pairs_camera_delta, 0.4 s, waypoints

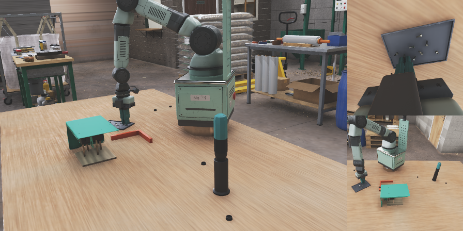R -228 28 1558, 5 96 29, -90 -8 44, 6. Camera 479, -5 -96 -29

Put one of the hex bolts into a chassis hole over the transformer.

position x=-9 y=-109 z=-92 rotation rx=+10.8 ry=-14.5 rz=-9.4 grip=-1
